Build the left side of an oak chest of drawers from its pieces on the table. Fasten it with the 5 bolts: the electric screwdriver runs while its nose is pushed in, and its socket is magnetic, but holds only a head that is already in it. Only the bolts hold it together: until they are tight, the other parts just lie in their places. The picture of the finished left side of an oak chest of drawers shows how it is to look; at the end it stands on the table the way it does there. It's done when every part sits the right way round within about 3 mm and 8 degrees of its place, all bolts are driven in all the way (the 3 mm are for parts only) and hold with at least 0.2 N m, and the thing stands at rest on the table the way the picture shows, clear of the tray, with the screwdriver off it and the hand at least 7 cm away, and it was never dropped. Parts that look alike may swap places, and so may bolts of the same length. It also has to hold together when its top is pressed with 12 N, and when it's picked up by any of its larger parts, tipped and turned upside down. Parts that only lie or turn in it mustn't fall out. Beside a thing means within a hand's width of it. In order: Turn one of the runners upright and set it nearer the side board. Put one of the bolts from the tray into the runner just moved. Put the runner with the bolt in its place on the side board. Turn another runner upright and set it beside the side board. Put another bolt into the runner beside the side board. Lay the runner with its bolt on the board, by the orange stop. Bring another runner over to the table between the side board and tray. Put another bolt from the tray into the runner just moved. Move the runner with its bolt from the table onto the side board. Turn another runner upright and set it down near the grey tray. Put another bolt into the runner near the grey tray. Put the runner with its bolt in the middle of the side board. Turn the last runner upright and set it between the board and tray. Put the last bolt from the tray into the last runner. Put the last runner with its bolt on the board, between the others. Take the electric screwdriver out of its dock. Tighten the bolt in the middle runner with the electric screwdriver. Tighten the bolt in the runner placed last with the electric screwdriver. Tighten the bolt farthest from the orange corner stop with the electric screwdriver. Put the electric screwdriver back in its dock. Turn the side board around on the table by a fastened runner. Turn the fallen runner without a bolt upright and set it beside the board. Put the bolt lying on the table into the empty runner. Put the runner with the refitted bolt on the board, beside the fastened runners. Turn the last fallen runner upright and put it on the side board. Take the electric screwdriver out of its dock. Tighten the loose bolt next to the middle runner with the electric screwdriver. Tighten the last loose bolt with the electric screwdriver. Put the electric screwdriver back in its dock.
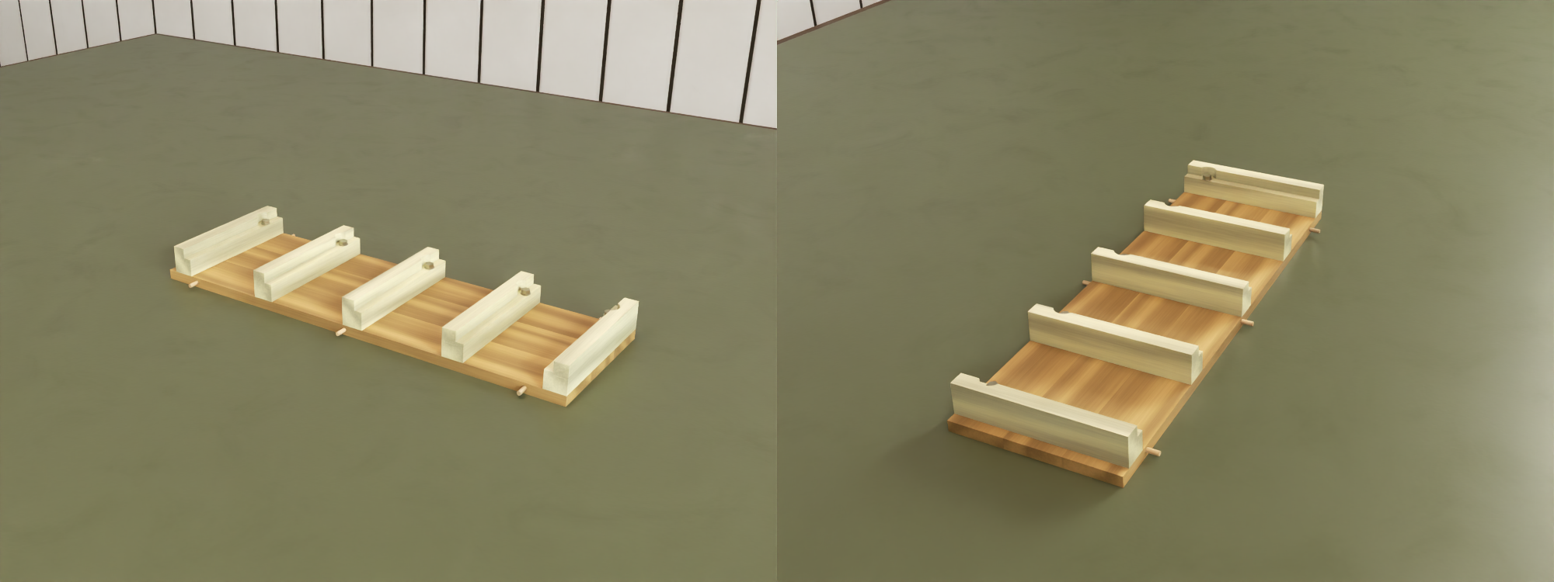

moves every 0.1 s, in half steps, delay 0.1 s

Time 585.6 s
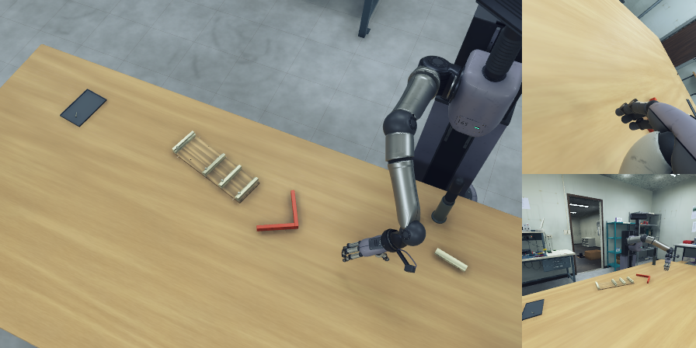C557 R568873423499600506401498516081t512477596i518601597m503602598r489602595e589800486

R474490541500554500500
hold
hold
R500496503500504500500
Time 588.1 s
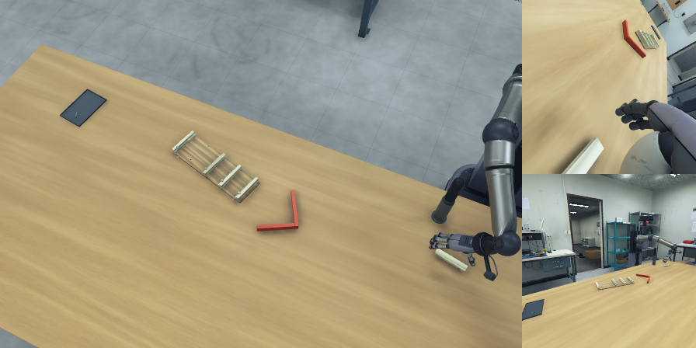C557 R638872421502600505411499546081t512477596i518601597m503602598r489602595e660801478

hold
hold
hold
hold
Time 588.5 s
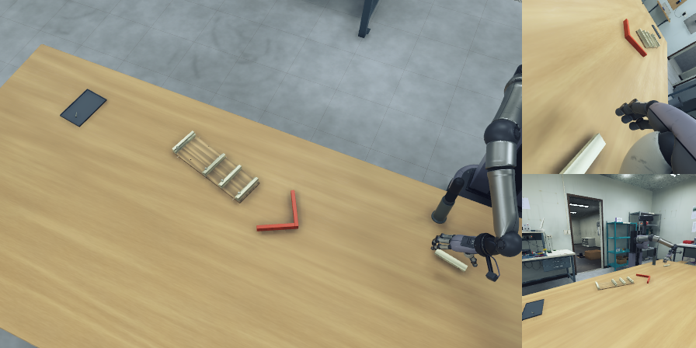C557 R636872421502600505411499546081t512477596i518601597m503602598r489602595e660801478

hold
hold
hold
hold
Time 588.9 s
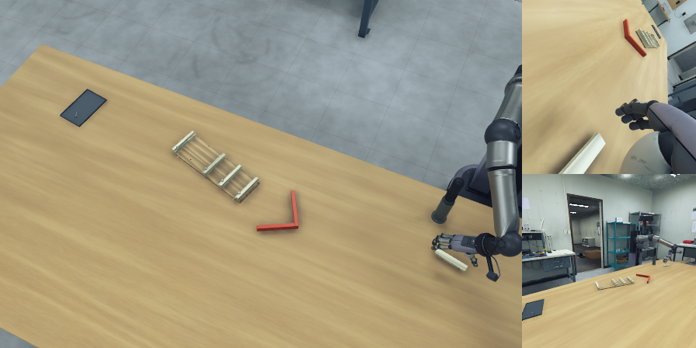C557 R637872421502600505411499546081t512477596i518601597m503602598r489602595e660801478

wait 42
R503510502
R503526502
R505542504
R503550502
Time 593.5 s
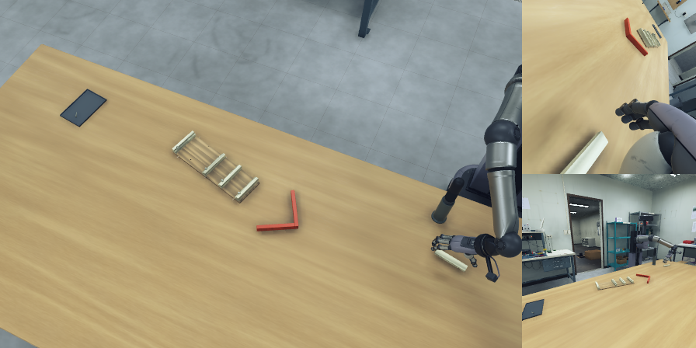C557 R637877421502600505411499546081t512477596i518601597m503602598r489602595e660803477

R503548502
R503540502
R503526502
hold
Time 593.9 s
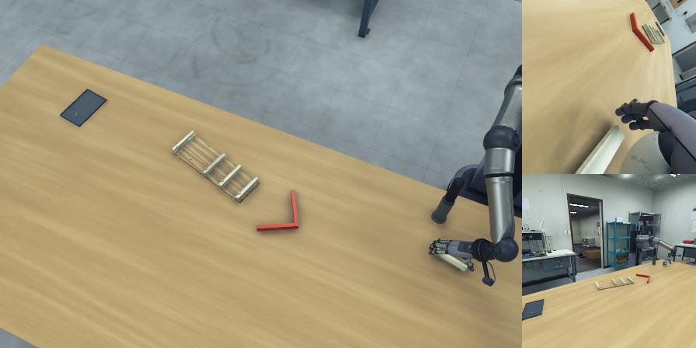C557 R637883421502600506411499546081t512477596i518601597m503602598r489602595e661808476

R502504501
Rt500501501i500498501m500498501r500498501
Rt500505503i500495503m500495503r500495503
hold
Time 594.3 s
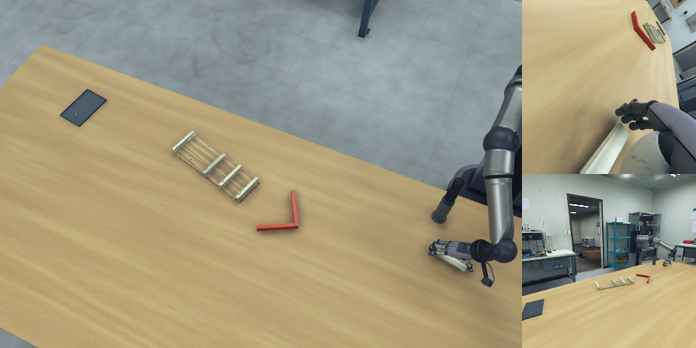C557 R637884421502600505411499546081t512478597i518599598m503600599r489600596e661808476

Rt500504502i500496502m500496503r500496503
Ri500496502m500496503r500496503
Rt500502501i500497502m500496503
hold
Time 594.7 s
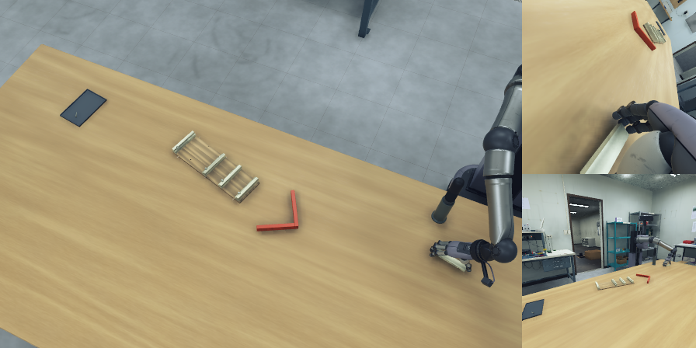C557 R637884421502600505411499546081t512483599i517594601m503595603r489595600e661808476

Rt500502501
Rt501500500i500501500r500495502
Rt500503501i500499500m500497500
hold
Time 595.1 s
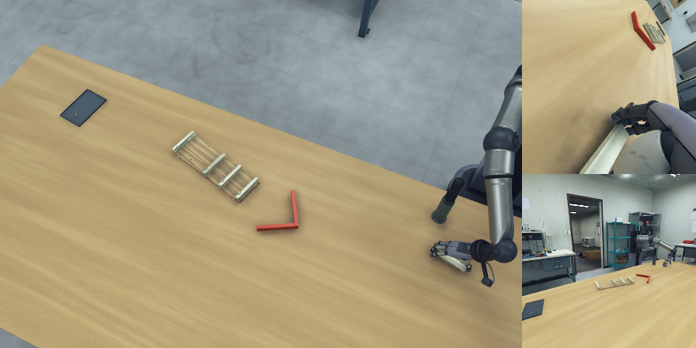C557 R637883421502600505411499546081t513483600i517594601m503594603r489592601e661808476

Rt499505502i500497501m500496501r501500500
hold
hold
Rr500499500
Rt499502500m500495501
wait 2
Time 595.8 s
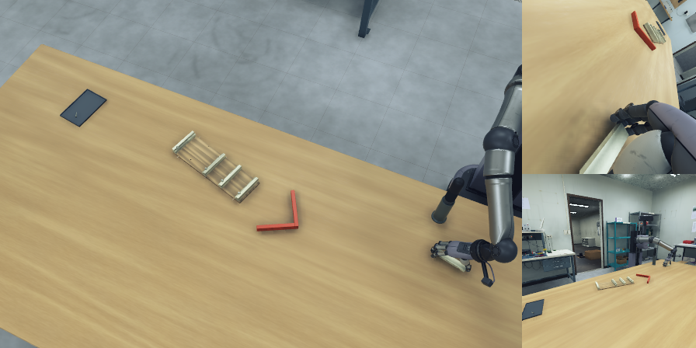C557 R637883421502600505411499546081t513485600i517591602m503594603r490592601e661808476

R502498501499500502500
R504498501494500505500
R504496501487500510500t498502501
R505494504480502517500
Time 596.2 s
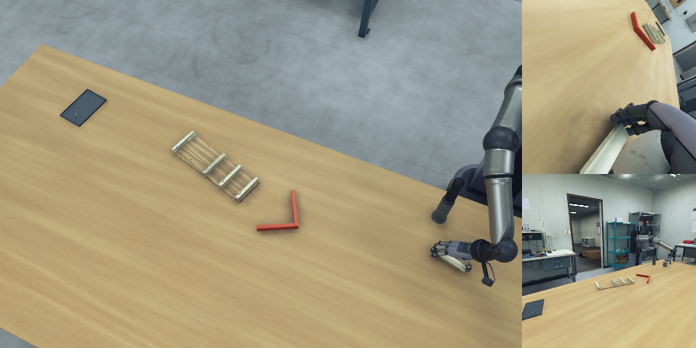C557 R637883421500600503411499546081t513485600i517591602m503594603r490592601e660807477

R507494508473506522500m501496501
R508492509469508524500
R509492512465512526500
R509494512464514528500
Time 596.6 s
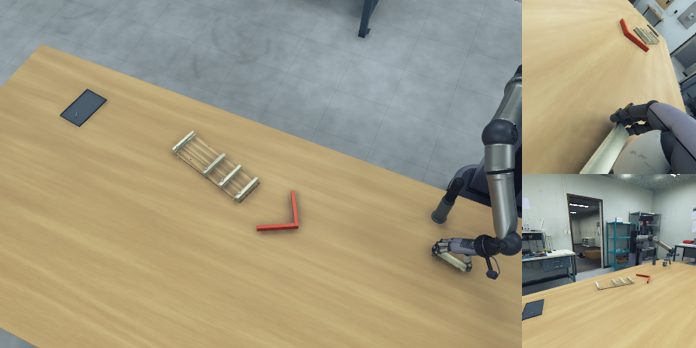C557 R638883422486598487413495550081t512485601i517591602m504594603r490592601e658801479

R509494512466516529500t500502500
R508494509467518530500
R508496509470520530500
R510496510470522530500
